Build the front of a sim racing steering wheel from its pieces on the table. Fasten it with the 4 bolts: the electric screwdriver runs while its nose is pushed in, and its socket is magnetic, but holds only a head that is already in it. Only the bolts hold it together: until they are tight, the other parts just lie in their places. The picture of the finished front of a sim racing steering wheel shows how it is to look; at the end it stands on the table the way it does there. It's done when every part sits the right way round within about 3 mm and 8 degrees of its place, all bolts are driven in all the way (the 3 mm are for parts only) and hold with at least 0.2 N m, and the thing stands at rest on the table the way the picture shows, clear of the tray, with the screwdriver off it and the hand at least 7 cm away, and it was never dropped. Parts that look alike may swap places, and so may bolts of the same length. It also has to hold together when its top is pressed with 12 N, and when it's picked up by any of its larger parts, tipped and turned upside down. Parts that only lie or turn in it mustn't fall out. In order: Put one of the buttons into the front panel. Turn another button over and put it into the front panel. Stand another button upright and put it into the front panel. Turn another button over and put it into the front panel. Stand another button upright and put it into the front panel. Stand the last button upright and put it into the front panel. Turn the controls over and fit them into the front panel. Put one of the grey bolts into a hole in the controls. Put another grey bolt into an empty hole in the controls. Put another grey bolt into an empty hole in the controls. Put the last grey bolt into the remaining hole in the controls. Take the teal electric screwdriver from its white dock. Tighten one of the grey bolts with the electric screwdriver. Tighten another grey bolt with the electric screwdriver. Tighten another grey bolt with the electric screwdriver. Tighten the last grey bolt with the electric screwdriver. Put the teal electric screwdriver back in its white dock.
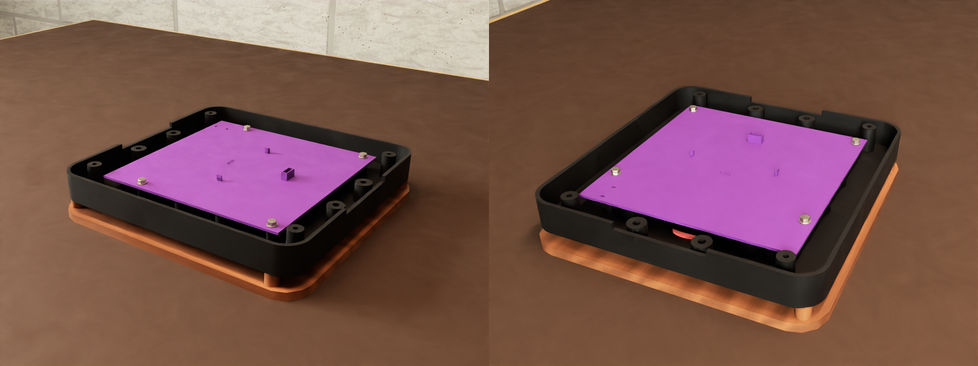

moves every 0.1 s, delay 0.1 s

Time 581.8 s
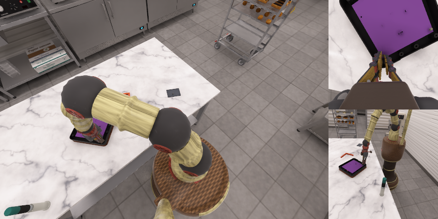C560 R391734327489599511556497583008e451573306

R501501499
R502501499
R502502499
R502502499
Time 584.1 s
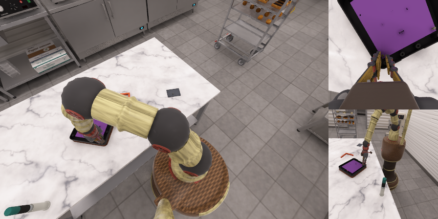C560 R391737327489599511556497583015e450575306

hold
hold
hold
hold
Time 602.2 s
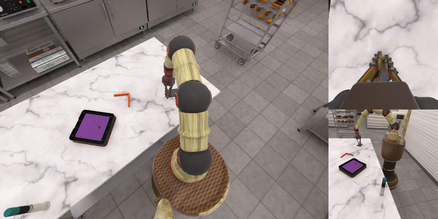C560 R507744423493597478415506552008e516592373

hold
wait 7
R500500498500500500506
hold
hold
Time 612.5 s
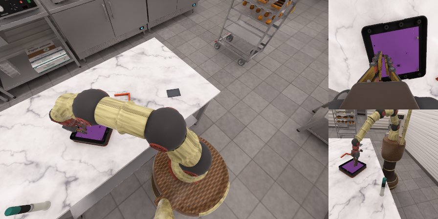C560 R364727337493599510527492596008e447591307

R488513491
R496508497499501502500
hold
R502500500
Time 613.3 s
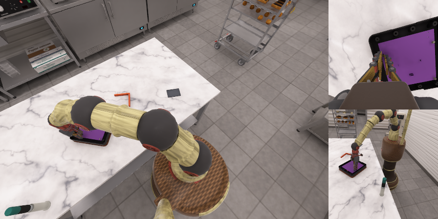C560 R357734333490599507533496594008e443597306

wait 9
R500500499
R499502498
R499502499
R501501500
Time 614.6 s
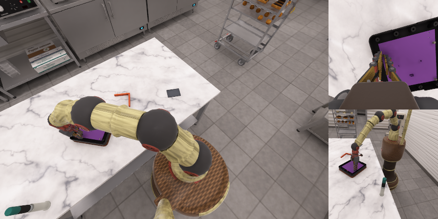C560 R356735333490599507533496594008e443598306

R502501500
R503502499
R502502499
R501498500
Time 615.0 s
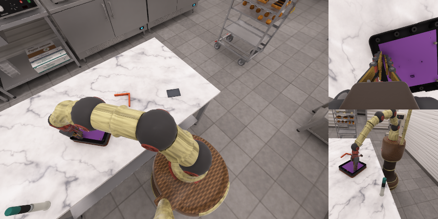C560 R356735333490599507533496594008e442598306

hold
hold
R502498499
hold
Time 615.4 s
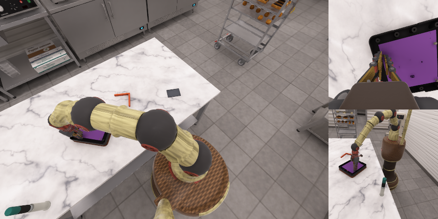C560 R356735333490599507533496594008e442598306

hold
hold
R502498500
R502499500
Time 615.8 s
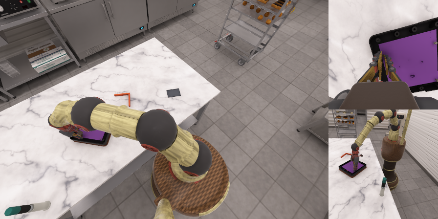C560 R356735332490599507533496594008e442598306

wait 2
R501499500
hold
R501499499
hold
R502499499
R502499500
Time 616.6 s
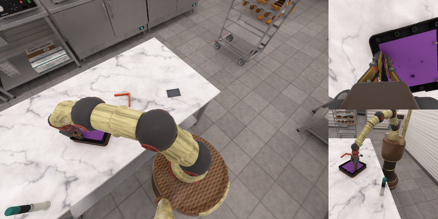C560 R356735332490599507533496594008e442598306

hold
hold
hold
hold
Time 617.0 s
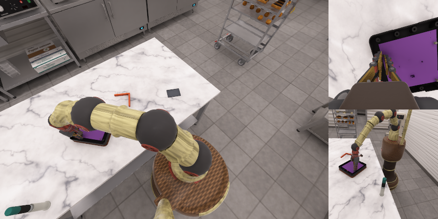C560 R356735333490599507533496594008e442598306

hold
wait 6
R502499501
hold
R501498501
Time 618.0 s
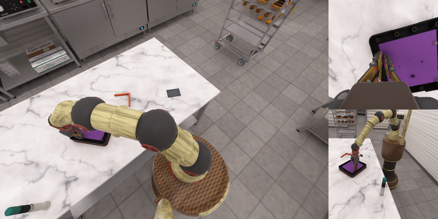C560 R356735333490599507533496594008e442598307

R500499500
R499498499
R500498498
R501498497
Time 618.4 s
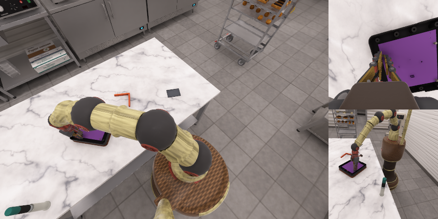C560 R356735333490599507533496594008e442599306

R502499497
R503499499
R504499500
R504499501
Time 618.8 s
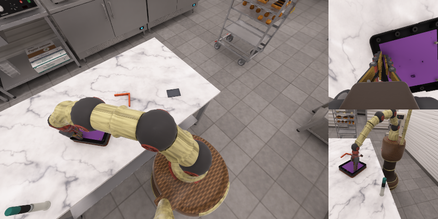C560 R356735332490599508533496594008e442598306

R503499502
R501499502
hold
R500498500
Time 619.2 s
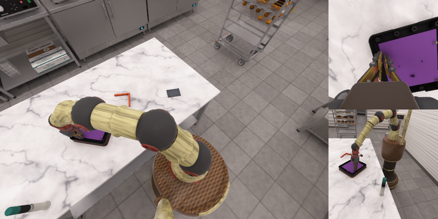C560 R356735333490599507533496594008e442598307

hold
R501499499
hold
hold
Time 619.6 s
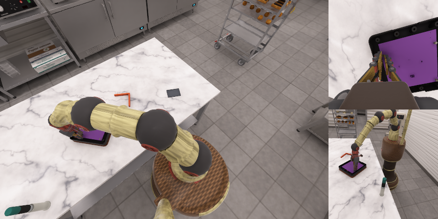C560 R356735333490599507533496594008e442598306

hold
hold
Re485490505
R501498499
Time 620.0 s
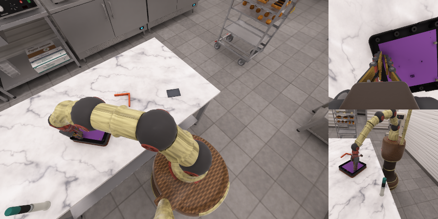C560 R356735333490599508533496594008e442598306

R501496500
R502496500
hold
R501495500
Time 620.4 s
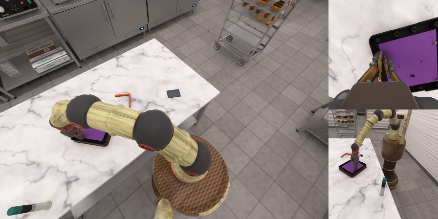C560 R356737332490599507533496594008e440596307

hold
hold
hold
hold
hold
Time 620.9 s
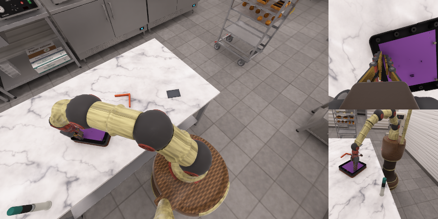C560 R356737333490599507533496594008e440596307

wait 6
R501499500
R502500500
R502501500
R502501500
R502501500
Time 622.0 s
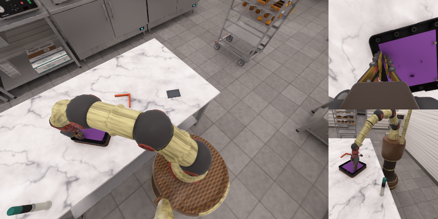C560 R356738333490599507533496594008e440597307

R502501499
R502502499
R502501499
R501497500
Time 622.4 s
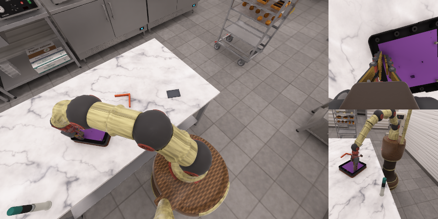C560 R356739333490599507533496594008e439598307

R501495500
hold
hold
hold
